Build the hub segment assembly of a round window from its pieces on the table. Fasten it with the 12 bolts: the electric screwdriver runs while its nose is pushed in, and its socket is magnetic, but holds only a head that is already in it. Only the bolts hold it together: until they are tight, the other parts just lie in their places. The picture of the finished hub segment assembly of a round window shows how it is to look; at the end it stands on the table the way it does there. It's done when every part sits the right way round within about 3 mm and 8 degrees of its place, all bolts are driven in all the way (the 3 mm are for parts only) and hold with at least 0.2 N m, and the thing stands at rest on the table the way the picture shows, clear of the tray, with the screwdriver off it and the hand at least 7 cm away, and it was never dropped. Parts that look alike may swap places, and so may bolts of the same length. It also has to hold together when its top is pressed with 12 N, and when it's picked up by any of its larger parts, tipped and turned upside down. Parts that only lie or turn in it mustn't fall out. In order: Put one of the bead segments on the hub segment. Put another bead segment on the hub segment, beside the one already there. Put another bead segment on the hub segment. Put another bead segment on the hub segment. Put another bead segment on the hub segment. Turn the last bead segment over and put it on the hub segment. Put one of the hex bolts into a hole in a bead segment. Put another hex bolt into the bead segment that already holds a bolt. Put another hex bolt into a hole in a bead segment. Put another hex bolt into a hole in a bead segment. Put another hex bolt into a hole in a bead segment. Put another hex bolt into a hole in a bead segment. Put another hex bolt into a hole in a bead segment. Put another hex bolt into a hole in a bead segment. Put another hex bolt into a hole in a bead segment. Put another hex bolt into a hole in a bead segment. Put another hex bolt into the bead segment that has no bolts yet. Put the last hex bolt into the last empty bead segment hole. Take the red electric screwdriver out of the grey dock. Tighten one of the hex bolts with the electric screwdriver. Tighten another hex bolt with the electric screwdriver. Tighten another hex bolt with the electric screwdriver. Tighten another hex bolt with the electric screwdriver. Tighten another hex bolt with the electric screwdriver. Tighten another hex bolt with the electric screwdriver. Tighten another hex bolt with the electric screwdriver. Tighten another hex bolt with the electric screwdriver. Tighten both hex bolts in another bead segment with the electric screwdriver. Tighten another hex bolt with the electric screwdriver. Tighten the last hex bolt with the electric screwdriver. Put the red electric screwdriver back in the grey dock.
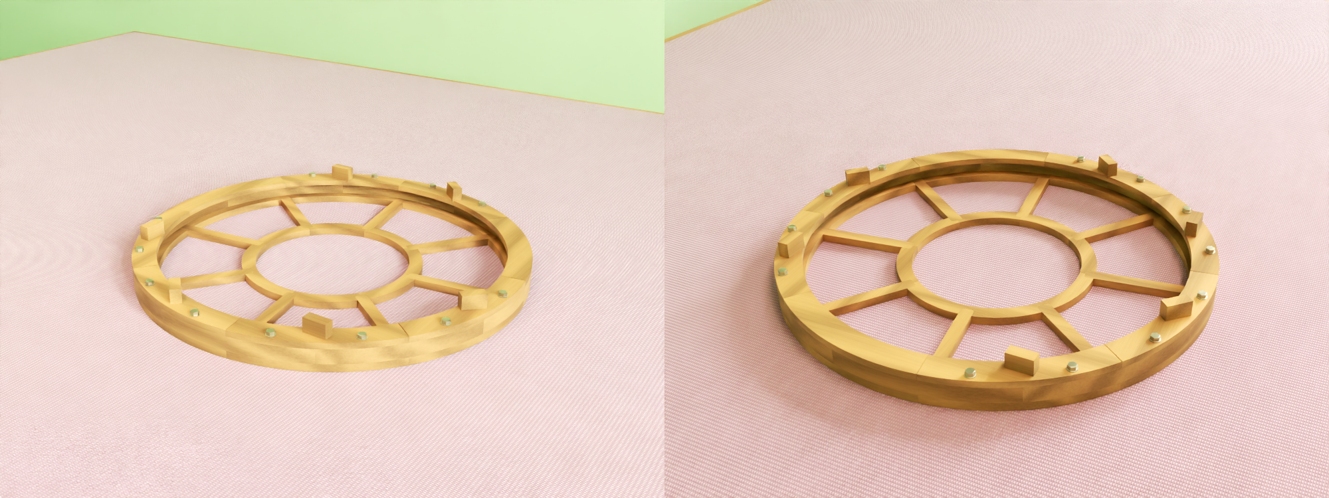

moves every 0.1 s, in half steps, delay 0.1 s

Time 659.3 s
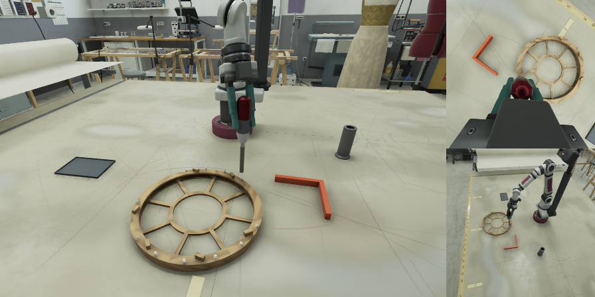C529 R511556379513595470406502465032

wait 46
R499504502
R498514503
R498520503
R497520501
R497518501
R500512500
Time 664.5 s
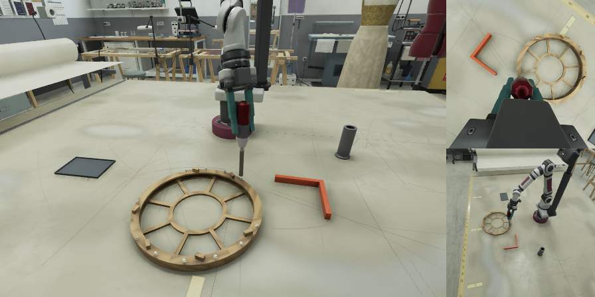C529 R511559379513595470406502465032

R502508501
R504506500
R503510499
R502514501
R499514502
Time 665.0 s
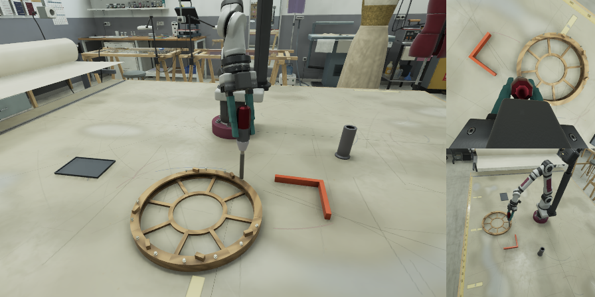C529 R511562379513595470406502465032

R500510500
R500508500
hold
R501508503
hold
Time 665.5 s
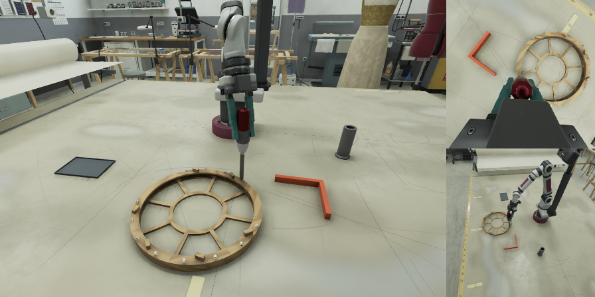C529 R511563379513595470406502465032

hold
R500508500
hold
R500510500
hold
